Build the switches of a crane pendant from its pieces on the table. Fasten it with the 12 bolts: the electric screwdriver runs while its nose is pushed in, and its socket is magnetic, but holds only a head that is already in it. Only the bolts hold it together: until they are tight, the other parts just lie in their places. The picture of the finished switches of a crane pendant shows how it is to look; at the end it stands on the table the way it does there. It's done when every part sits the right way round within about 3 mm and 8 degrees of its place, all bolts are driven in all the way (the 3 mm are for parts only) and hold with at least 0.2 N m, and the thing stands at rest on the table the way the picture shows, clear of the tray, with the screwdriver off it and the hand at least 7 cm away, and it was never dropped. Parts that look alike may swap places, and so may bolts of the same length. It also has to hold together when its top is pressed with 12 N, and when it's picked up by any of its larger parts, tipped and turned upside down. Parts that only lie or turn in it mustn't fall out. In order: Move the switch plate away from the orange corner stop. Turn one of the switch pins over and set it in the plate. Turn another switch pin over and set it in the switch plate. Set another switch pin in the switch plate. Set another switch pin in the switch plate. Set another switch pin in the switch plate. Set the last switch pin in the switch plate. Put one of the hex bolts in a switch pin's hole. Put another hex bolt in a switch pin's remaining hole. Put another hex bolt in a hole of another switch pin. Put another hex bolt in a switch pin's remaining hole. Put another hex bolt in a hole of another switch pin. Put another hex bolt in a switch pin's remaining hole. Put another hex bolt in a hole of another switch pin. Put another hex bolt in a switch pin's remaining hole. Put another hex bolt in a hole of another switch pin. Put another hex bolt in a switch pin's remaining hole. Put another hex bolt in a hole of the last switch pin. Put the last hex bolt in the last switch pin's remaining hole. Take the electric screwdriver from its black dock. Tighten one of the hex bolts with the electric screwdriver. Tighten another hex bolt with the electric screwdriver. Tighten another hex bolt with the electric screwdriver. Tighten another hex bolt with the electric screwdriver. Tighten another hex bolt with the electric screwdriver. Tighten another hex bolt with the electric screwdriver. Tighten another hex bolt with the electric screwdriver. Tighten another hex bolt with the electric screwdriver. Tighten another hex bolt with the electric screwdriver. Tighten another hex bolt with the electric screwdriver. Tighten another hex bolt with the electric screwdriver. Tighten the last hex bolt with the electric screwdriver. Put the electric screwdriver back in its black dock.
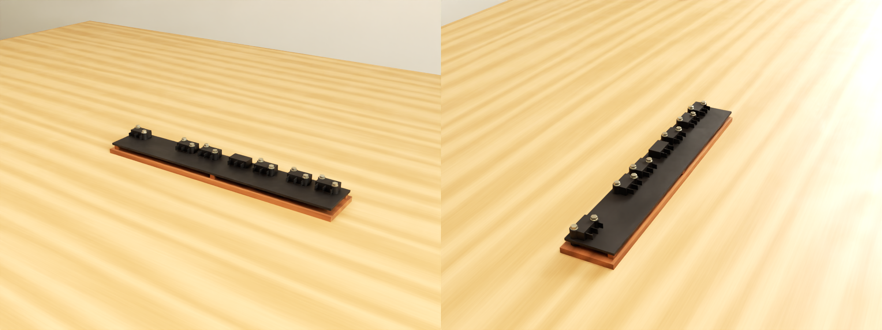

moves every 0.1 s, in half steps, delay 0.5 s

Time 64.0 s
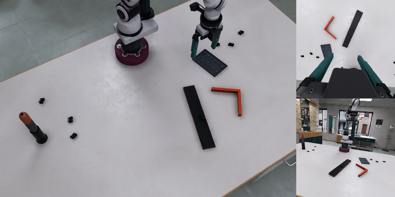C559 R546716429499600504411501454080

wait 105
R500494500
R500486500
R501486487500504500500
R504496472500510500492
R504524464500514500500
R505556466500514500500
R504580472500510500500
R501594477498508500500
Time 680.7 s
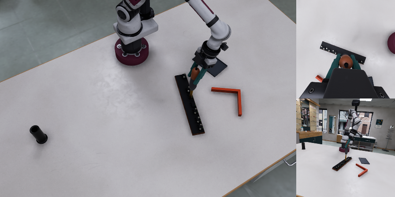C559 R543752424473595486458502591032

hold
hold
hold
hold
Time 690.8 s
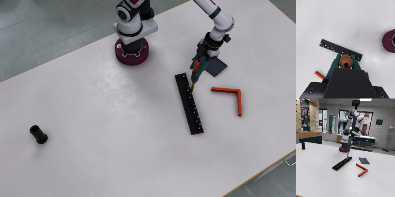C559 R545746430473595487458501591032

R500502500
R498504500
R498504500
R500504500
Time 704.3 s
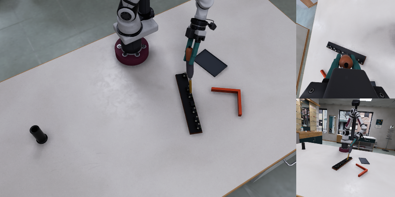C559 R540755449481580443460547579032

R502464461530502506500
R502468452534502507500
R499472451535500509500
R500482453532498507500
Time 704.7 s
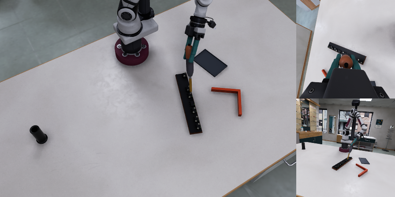C559 R540752449482582445460545580032

R504488460528498506500
R502492473517498504500
R501494485509500502500
R501498494
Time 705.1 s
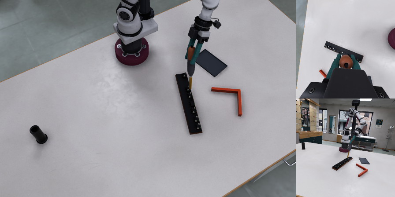C559 R541744441477592468460521589031

hold
hold
hold
hold
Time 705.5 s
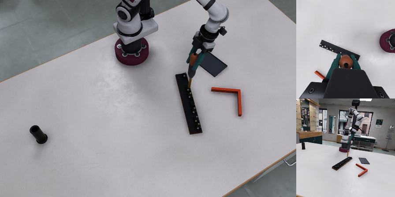C559 R541742434474595485459503591032

hold
hold
hold
hold
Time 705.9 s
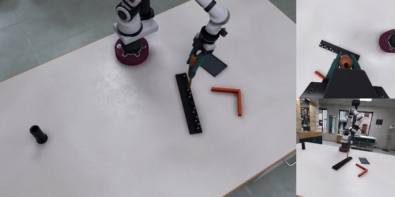C559 R541742433474596486459502591032

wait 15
R500506502
R499522506
R500524508
R501506506
R500494502502500500500
R500498500
R500504500
hold
R500502500
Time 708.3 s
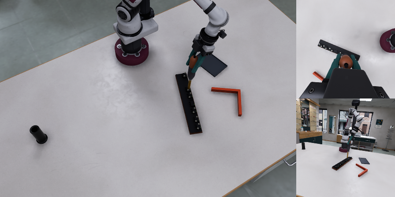C559 R541745434474595486459502591032

R500502500
R500502500
R500502500
hold
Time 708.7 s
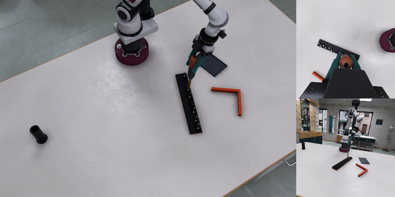C559 R541746434474596487459502591032

R500500500
R500502500
hold
R500502500
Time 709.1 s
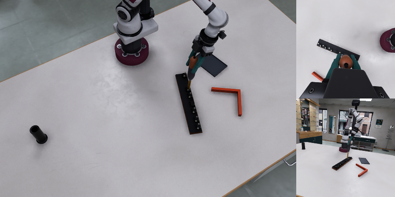C559 R541746434474596487459502591032

R500502500
hold
R500502500
hold
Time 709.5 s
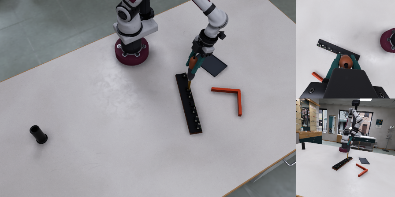C559 R541747434474596487459502591032

R498502500
R498502500
R500502500
R500504500
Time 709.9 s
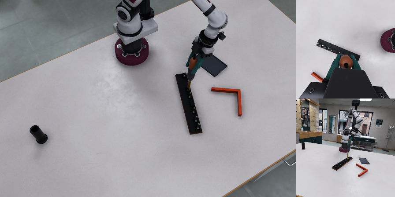C559 R541748434474596487459502591032

hold
R500504500
hold
hold
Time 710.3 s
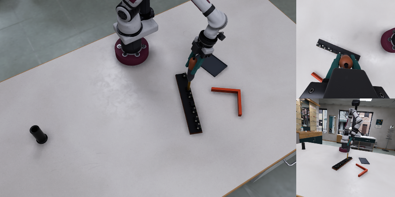C559 R541748434474596486459502591032

hold
hold
hold
R500504500
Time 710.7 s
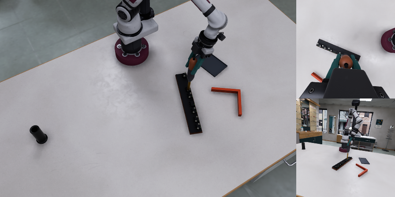C559 R541748434474596486459502591032

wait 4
R498504500
hold
hold
R500504500
hold
hold
